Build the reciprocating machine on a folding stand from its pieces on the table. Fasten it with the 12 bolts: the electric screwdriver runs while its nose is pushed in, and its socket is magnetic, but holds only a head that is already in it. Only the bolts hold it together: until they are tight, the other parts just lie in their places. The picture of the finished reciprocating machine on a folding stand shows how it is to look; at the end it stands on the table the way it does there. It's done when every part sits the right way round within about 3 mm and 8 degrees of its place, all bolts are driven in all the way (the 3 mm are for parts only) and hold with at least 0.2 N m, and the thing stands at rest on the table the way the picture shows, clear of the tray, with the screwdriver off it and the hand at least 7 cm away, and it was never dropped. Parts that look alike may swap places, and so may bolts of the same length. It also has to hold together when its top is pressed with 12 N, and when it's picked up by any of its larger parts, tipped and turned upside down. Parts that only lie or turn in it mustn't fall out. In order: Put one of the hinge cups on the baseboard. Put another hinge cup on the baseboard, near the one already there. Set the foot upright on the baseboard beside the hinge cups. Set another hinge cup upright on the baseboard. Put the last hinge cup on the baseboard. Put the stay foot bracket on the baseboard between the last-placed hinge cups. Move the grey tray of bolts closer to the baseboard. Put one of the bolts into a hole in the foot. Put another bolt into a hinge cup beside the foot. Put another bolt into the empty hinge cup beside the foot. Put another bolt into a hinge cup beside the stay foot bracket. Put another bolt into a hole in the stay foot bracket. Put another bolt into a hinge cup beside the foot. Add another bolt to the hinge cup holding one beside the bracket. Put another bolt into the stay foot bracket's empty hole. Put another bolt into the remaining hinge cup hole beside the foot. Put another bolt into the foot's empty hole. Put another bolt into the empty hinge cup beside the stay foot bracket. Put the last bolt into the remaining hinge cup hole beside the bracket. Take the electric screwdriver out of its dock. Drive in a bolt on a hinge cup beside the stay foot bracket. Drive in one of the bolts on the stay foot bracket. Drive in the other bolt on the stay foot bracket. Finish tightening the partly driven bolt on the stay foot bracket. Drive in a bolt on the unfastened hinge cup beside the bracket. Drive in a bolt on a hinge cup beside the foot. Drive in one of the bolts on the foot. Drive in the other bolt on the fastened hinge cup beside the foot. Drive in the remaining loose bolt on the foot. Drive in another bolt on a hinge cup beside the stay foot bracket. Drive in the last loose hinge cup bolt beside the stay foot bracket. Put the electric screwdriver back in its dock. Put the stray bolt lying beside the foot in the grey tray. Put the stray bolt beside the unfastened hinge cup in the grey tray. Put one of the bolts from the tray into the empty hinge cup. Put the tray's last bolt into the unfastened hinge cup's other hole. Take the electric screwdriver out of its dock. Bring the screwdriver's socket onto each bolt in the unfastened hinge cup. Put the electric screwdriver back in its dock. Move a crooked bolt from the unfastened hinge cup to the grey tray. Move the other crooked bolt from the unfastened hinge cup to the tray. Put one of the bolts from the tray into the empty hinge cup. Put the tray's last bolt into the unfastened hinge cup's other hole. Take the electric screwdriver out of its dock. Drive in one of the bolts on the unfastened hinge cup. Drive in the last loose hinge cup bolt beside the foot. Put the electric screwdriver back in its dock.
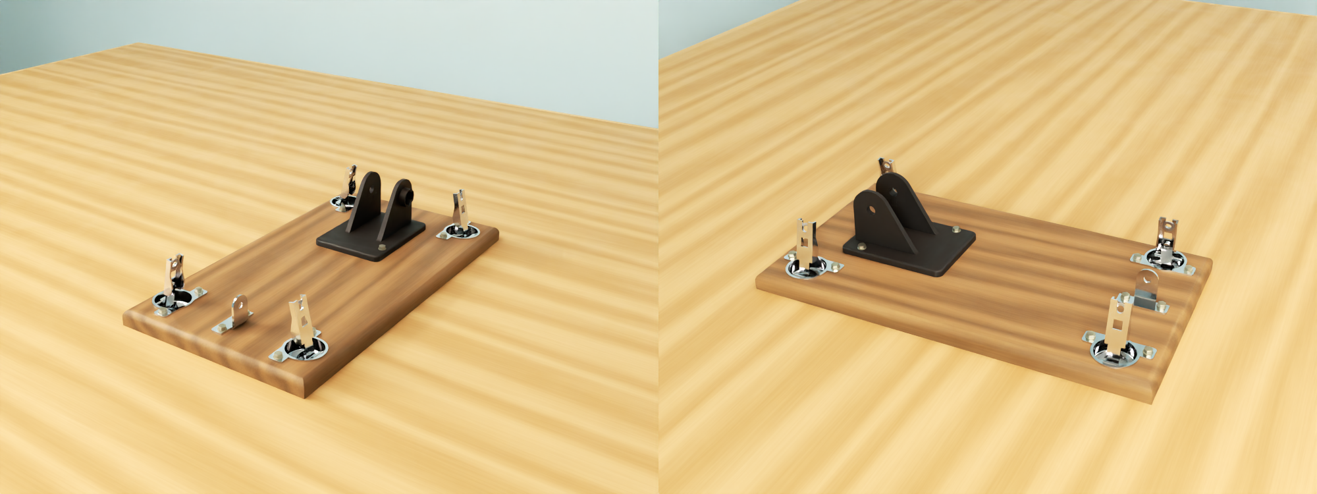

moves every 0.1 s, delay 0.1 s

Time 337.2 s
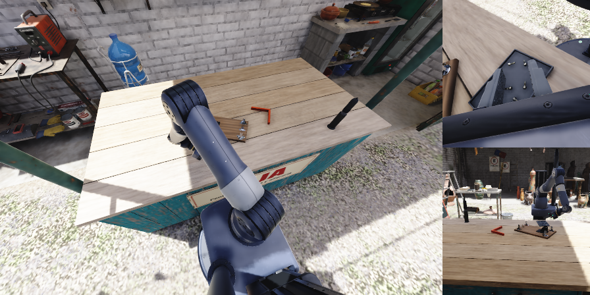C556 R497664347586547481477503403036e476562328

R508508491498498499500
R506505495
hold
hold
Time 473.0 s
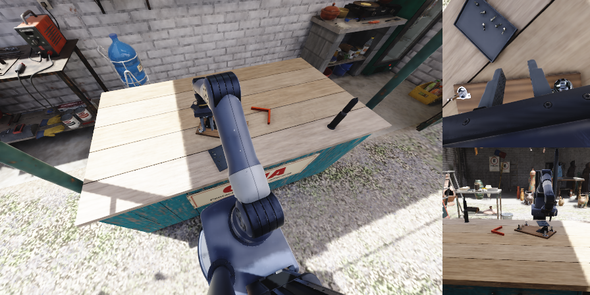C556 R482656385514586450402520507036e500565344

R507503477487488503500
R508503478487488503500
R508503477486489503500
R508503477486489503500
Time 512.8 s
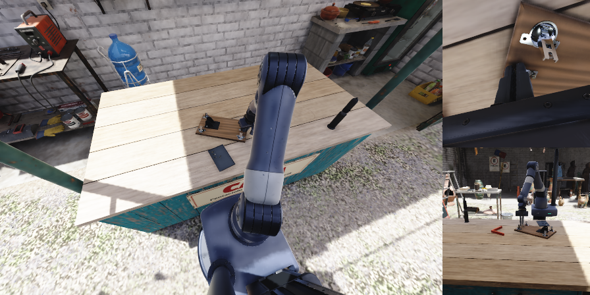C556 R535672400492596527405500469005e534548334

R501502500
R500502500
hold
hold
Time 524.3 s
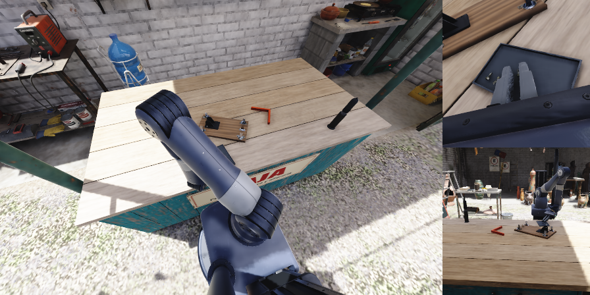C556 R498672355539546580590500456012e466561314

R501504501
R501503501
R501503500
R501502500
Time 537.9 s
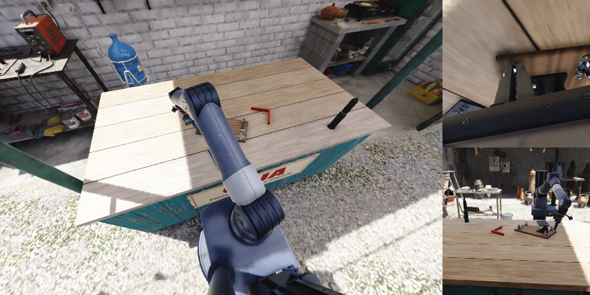C556 R463670404528596499503500600005e485572341

hold
R500501499
hold
hold
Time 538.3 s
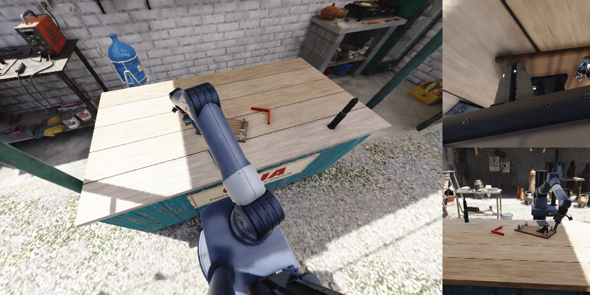C556 R463670405529596499503500600005e485572341

R501502499
hold
R501503499
R501504499
R501499499
hold
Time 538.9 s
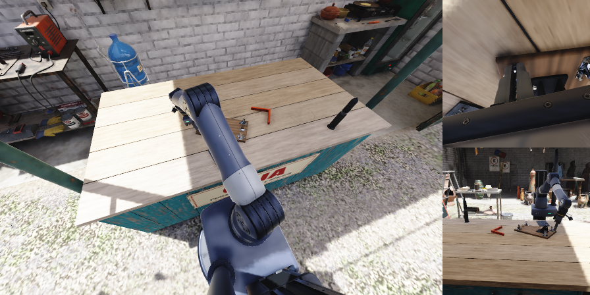C556 R463670405529596499503500600005e484573341

hold
hold
hold
hold
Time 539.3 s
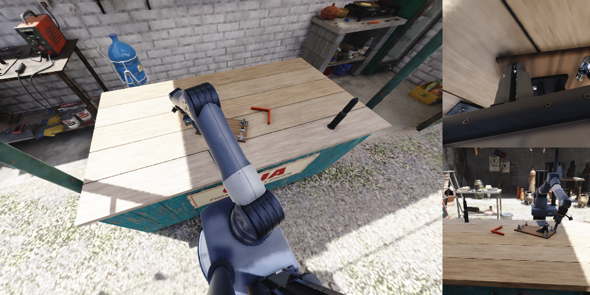C556 R463670404528596499503500600005e485572341

hold
hold
R501498500
R501497500
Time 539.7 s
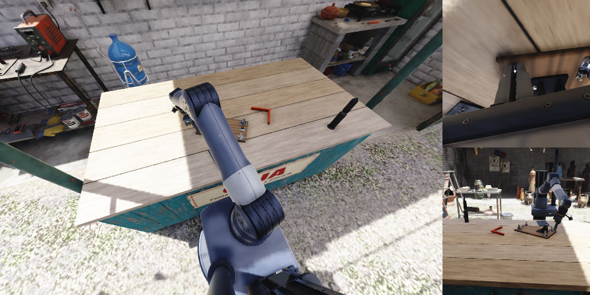C556 R463670404528596499503500600005e485572341

hold
hold
R501501499
hold
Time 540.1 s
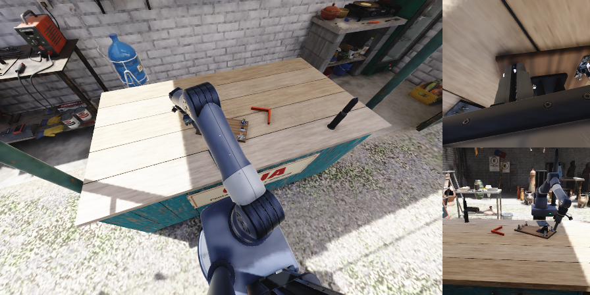C556 R463670405528596499503500600005e485572341

R501501500
hold
R501500499
R501501499
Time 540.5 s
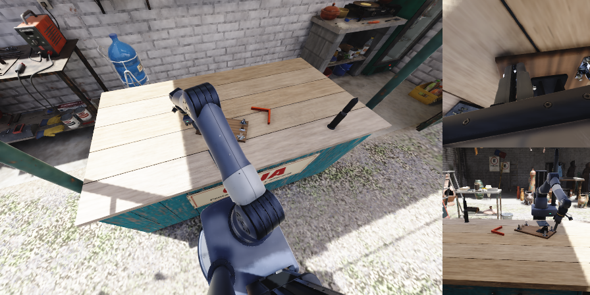C556 R463671405528596499503500600005e485572341

hold
R500501499
R500502499
hold
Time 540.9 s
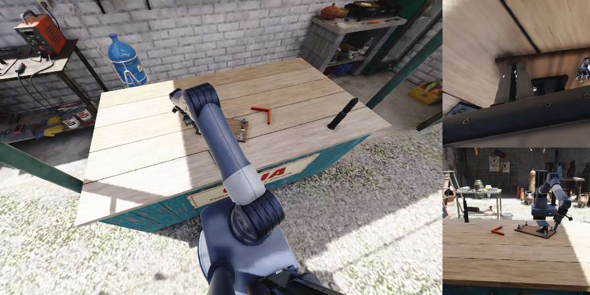C556 R463671405529596499503500600005e484573341

R501501499
R501501499
R501501499
R501501499
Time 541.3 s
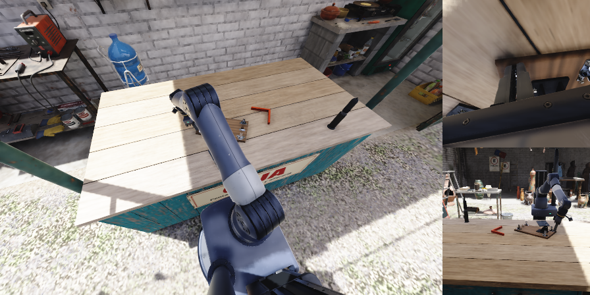C556 R463672405528596499503500600005e484573341

R501501499
hold
R501501499
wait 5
R501501500
R500502500
R500502499
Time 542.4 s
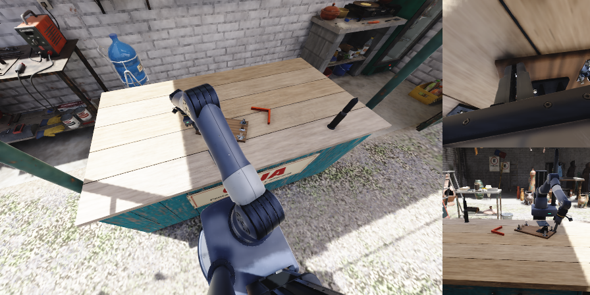C556 R463672405529596499503500600005e484574342

hold
R500502498
hold
R501501497
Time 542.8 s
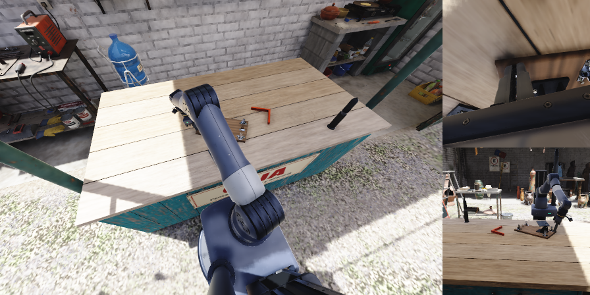C556 R463672405529596499503500600005e484574342

R502501498
R502502499
R502502500
hold
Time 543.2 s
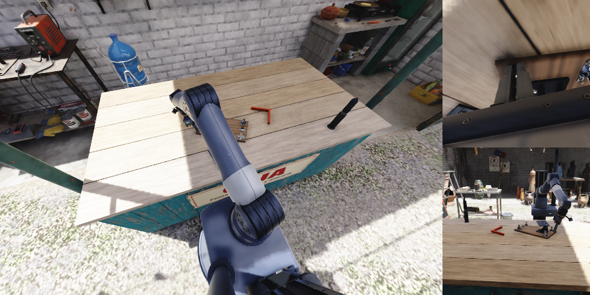C556 R463672405528596500503500600005e484573342

hold
hold
hold
hold
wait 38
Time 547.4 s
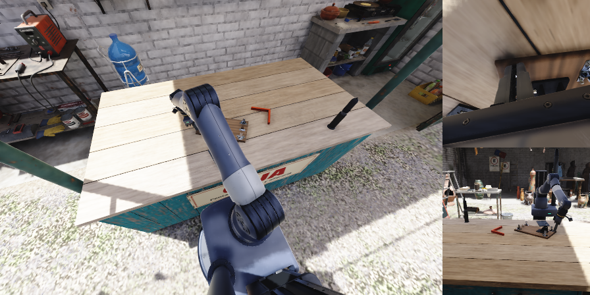C556 R463672405528596499503500600005e484574342

hold
hold
hold
hold
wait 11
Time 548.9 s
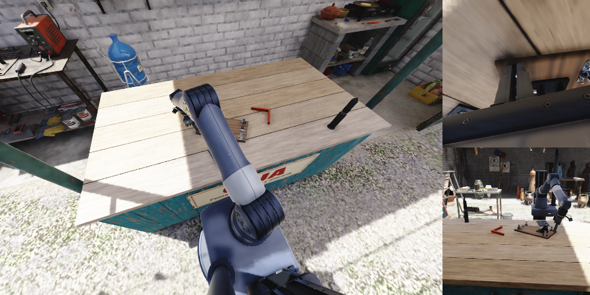C556 R463672405528596499503500600005e484574342

hold
hold
hold
hold
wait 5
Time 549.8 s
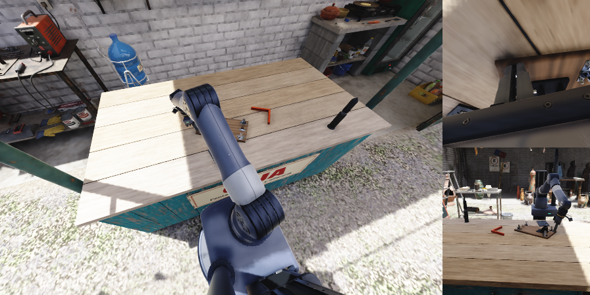C556 R463672405528596499503500600005e484574342

hold
hold
hold
hold
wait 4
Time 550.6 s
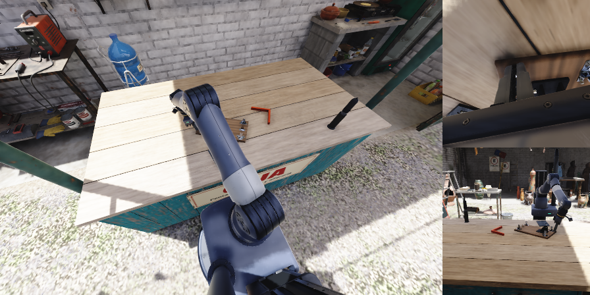C556 R463672405528596499503500600005e484574342

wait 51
R501501499
R501501499500500500514
R501501499500500500508
hold
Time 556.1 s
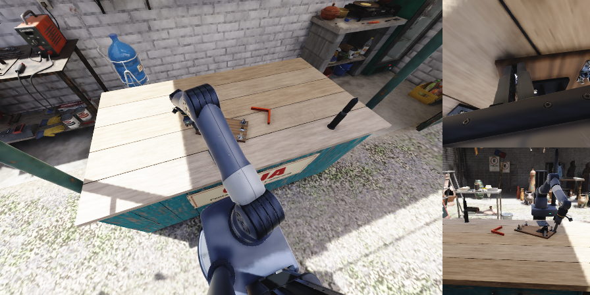C556 R463673405529596499503500600011e484574342

hold
R501498499
R500497500
R500495500
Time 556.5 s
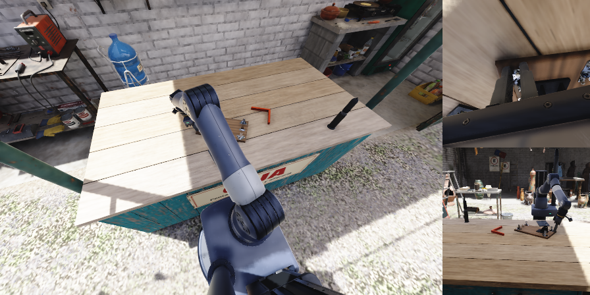C556 R463673404529596499503500600013e484574342

R501493499
R501490499
R501488499
R501486500
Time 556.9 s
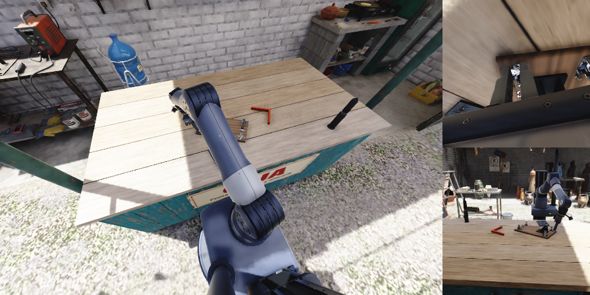C556 R463669405529596499503500600013e485572341

R501484500
R502480498
R506475494500500501500
R511472489499499504500
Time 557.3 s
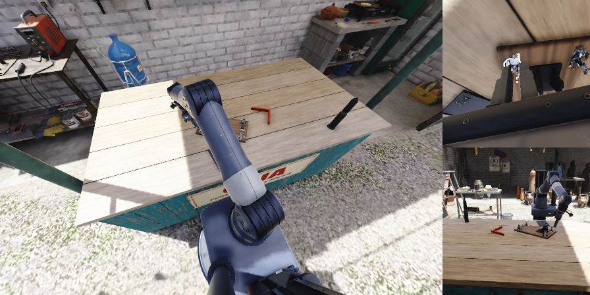C555 R466659401528596499503500600013e488565336

R516476482498497510500
R519482479497496515500
R519487479496496517500
R518493480496496517523
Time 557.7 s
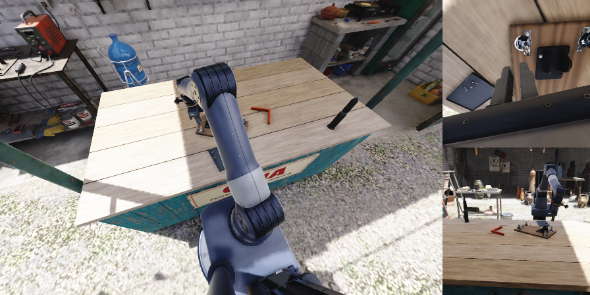C556 R470652397512599497498503600013e495554333

R517496481496495518500
R516497481496495517500
R516498481496496517500
R516499481496496518500
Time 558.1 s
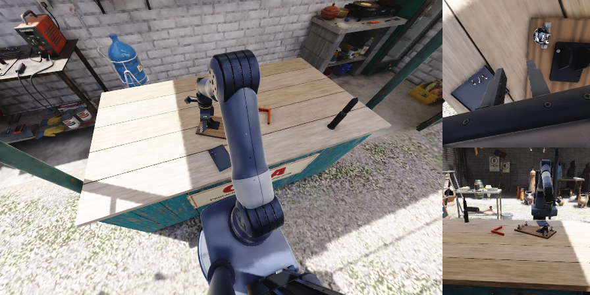C556 R477651388486599491489507599036e506545327

R515500482496495518500
R514501482496495517500
R514503482496495517500
R514504482496495517500
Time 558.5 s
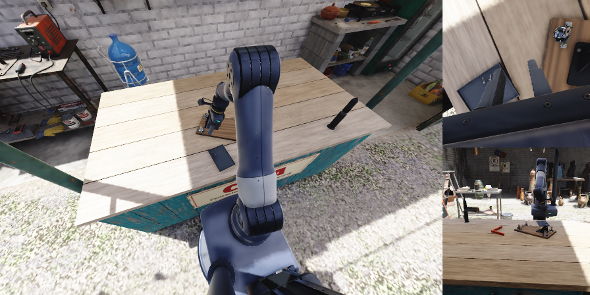C556 R483651381461591484480509598036e516542326

R515504481496495517500
R514505481497495518500
R513506482497495518500
R514507481496495517500
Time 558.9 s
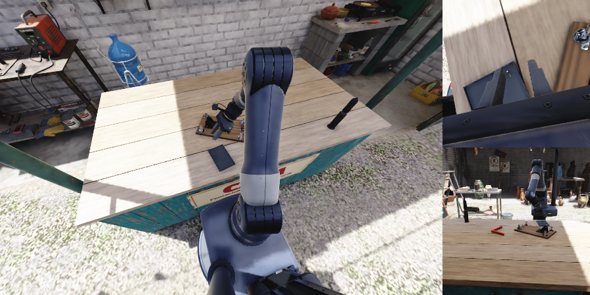C556 R489654373440576477471506596036e524544330

R513507481496495517500
R512510480496496517500
R511512481497496516500
R510514482497496514500
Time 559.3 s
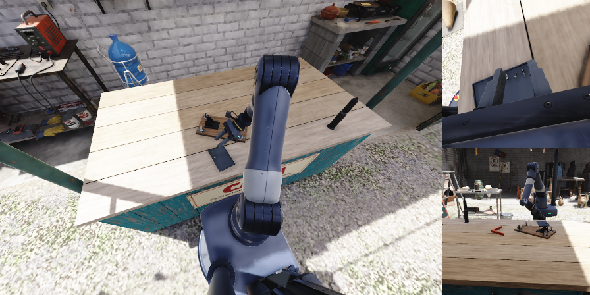C556 R494658365424557469464503593036e532551337

R507517483497497510500
R504518486498498507500
R501515491
R499510495
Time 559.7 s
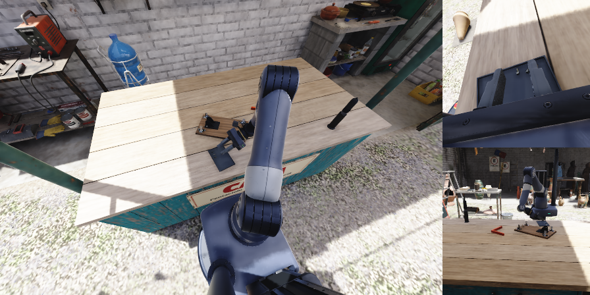C556 R497665359418545464460500592036e539560344

hold
hold
hold
hold
hold
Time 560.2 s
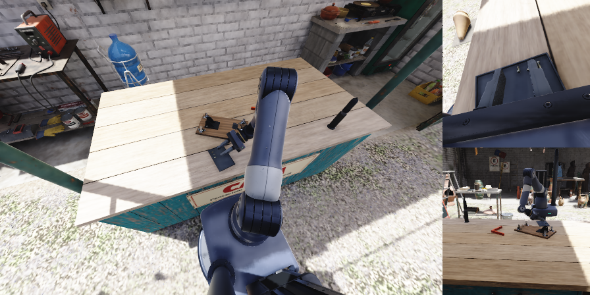C556 R496667358418545464460500592036e539562345

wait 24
R499500499500500500474
R496503497
R492506494
R491507494500501500500
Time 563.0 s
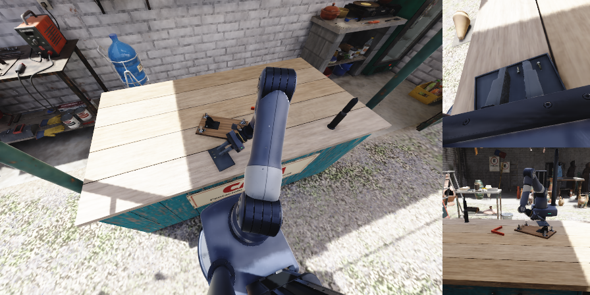C556 R495668357418545464460500592018e538562346

R492507495
R494507496500501500500
R496507496
R497506497500501500500
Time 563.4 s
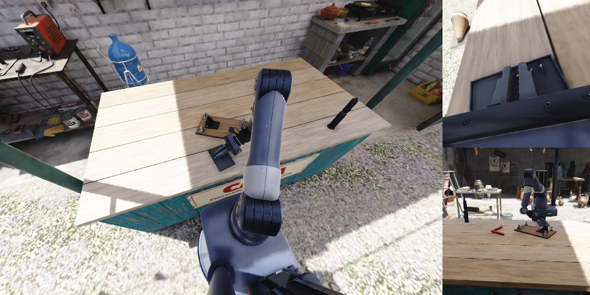C556 R492671355418545465461501592010e537564347

R498505499
R499505499
R500504499
R500502499
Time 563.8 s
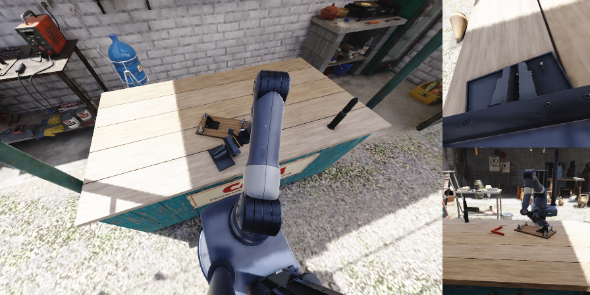C556 R491674355418545466462501592010e536566348

R500501500
R500501500
hold
hold
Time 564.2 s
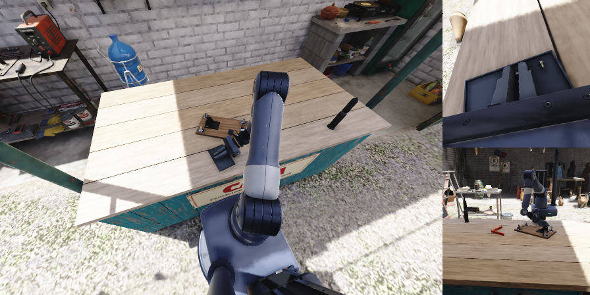C556 R491674355418545466462501592010e536567349

R500500499500500500490
hold
hold
hold
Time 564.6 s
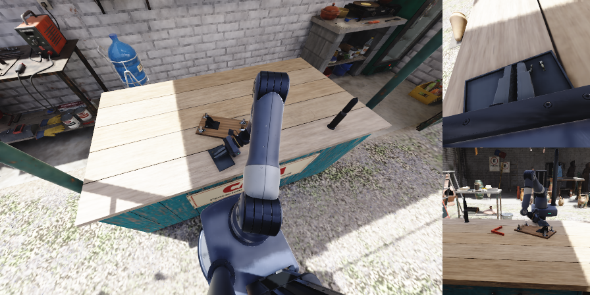C556 R491674355417545466462501592007e536567349

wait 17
R500496501
R501490503
R501484508503498500500
R501483513506494500500
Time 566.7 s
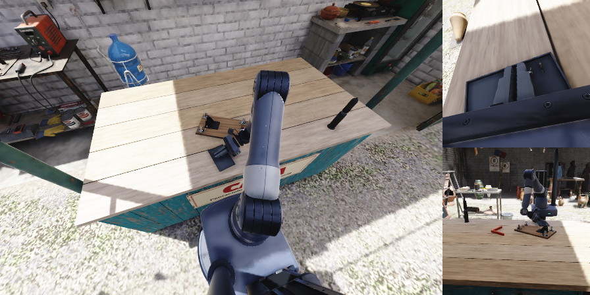C556 R491672356418545466462501592006e536565348

R501484517508491499500
R501487518511488499500
R501490517512487500500
R500492517513487500500
